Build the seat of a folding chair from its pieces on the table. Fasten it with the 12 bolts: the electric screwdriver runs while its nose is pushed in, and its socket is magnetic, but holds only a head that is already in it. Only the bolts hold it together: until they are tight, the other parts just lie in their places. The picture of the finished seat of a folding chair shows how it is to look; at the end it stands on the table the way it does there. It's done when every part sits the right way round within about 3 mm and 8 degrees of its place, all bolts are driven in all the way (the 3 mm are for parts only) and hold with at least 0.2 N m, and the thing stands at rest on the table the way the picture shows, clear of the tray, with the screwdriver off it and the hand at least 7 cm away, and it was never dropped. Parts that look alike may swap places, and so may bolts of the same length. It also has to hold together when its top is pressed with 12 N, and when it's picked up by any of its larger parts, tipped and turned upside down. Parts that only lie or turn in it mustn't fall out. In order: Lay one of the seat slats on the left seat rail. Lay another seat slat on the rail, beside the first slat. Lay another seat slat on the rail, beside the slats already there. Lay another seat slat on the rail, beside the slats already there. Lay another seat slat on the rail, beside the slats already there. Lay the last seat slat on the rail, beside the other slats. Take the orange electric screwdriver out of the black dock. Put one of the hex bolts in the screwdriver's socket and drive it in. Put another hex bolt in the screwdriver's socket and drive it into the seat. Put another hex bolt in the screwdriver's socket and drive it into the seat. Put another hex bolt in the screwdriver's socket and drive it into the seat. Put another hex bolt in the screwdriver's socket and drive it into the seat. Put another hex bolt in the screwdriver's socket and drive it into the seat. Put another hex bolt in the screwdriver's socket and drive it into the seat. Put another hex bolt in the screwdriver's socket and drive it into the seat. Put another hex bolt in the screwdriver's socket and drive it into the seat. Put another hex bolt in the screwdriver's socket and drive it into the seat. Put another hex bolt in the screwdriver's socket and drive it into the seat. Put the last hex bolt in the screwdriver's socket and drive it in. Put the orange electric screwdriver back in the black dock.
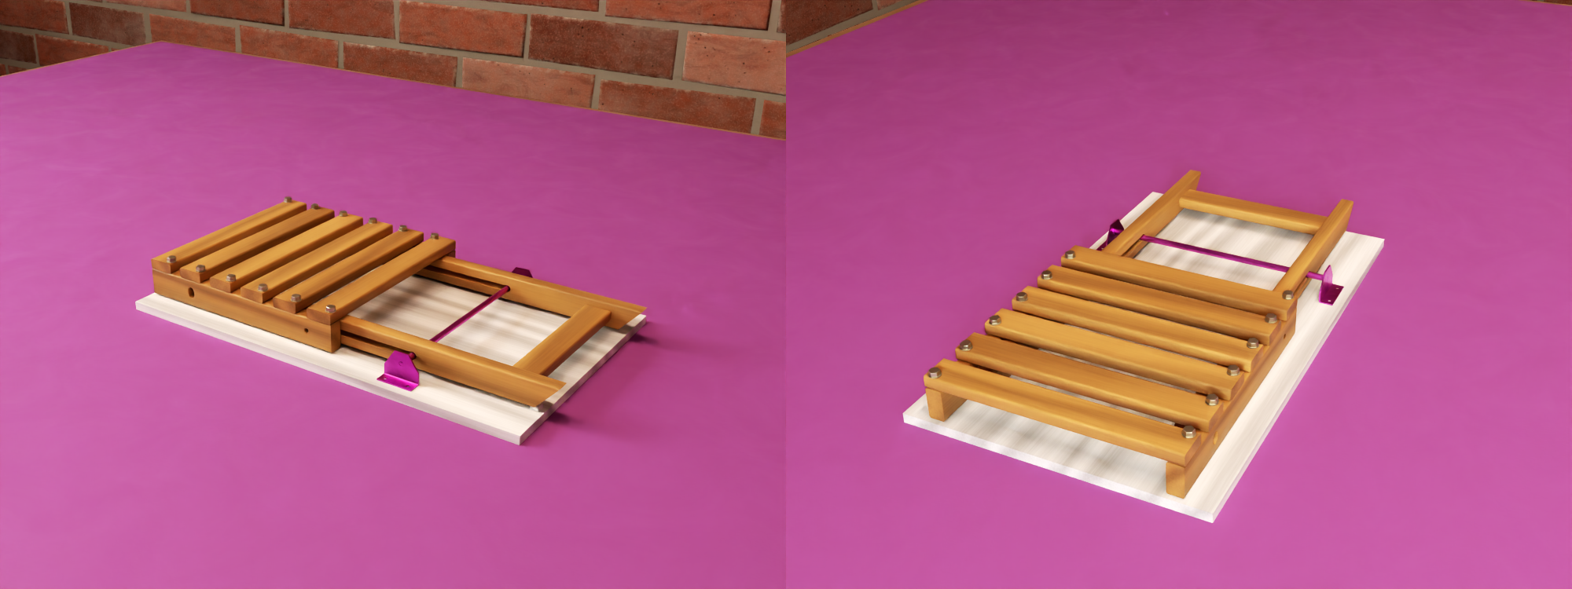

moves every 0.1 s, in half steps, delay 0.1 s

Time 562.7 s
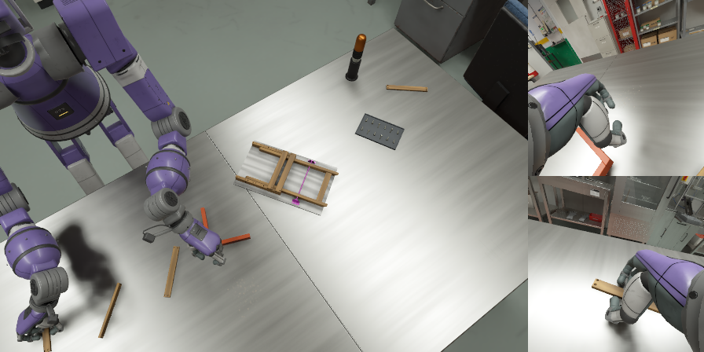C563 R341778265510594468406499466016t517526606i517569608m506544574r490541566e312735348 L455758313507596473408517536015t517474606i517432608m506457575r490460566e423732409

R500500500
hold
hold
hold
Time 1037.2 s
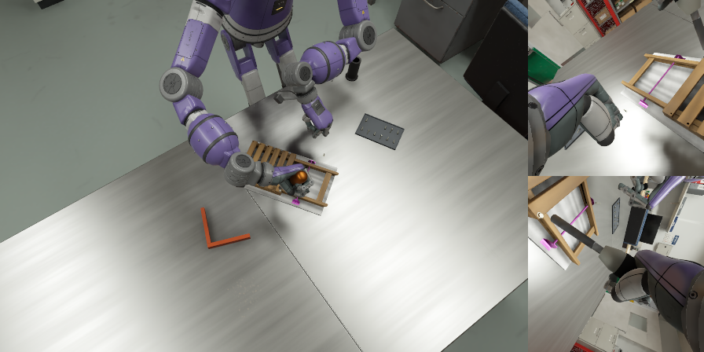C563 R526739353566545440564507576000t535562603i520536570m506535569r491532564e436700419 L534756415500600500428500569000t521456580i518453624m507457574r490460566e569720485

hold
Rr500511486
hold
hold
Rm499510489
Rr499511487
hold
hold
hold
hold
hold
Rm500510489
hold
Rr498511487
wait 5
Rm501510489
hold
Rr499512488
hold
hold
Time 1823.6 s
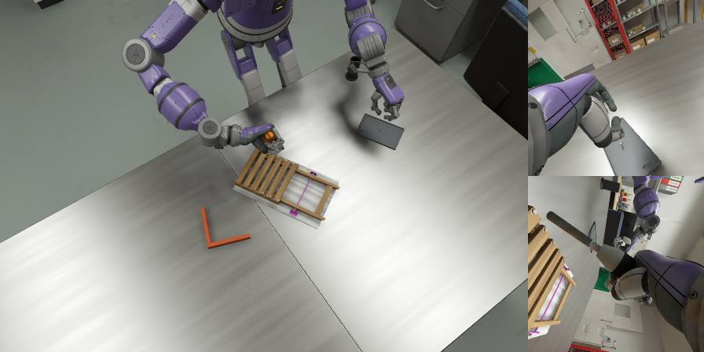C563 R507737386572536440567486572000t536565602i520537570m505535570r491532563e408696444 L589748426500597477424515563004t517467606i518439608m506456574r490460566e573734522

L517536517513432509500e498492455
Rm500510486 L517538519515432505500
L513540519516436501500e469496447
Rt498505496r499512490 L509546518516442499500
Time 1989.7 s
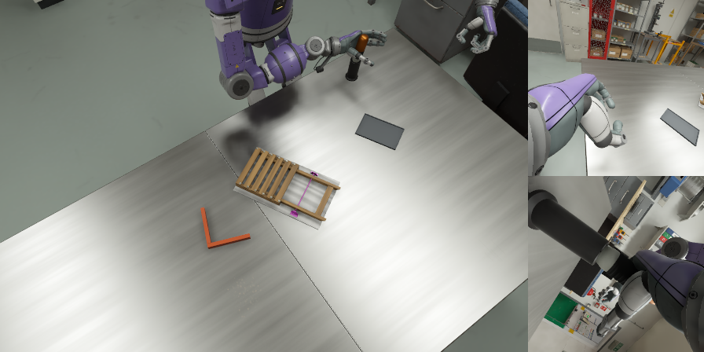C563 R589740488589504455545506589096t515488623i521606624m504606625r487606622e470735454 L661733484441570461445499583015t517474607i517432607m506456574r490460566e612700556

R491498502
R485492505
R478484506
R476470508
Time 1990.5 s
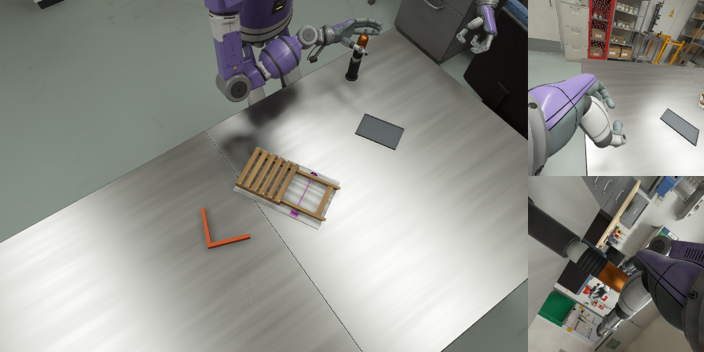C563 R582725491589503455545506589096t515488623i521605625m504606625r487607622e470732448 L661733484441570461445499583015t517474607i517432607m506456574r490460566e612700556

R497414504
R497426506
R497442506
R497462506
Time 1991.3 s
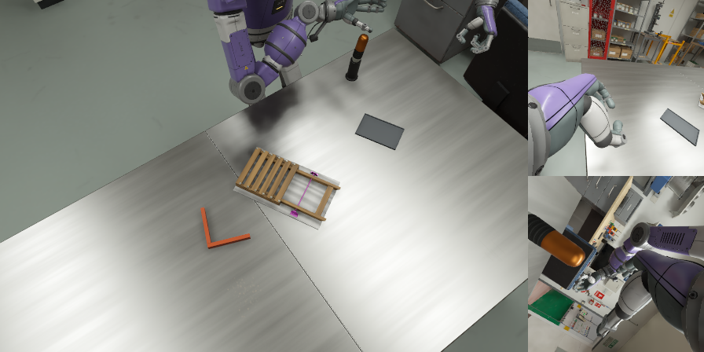C563 R581707492589503455545505589096t515488623i521605625m504606625r487607622e479729444 L661733484441570461445499583015t517474607i517432607m506456574r490460566e612700556

hold
hold
hold
hold
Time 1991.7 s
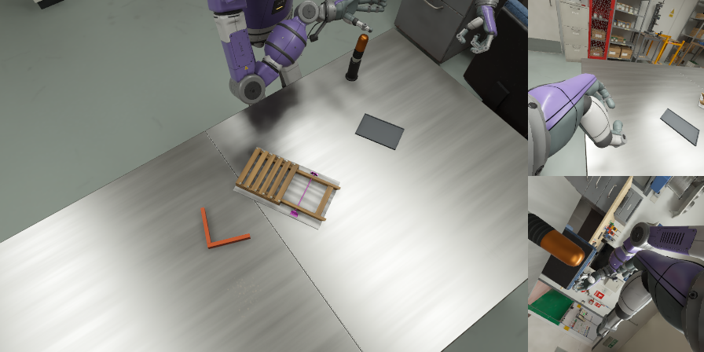C563 R581707492589503455545505589096t515488623i521605625m504606625r487607622e479729444 L661733484441570461445499583015t517474607i517432607m506456574r490460566e612700556

hold
hold
hold
hold
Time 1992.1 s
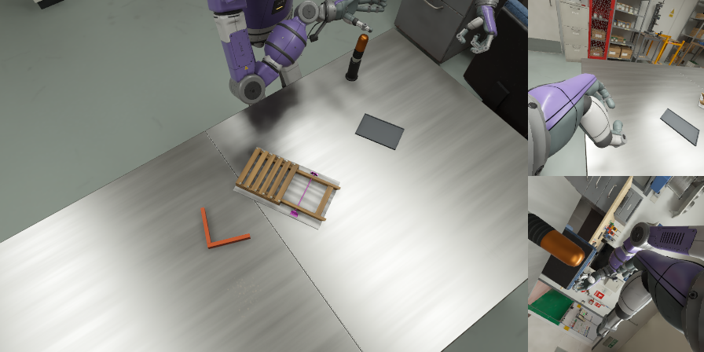C563 R581707492589503455545505589096t515488623i521605625m504606625r487607622e479729444 L661733484441570461445499583015t517474607i517432607m506456574r490460566e612700556

done
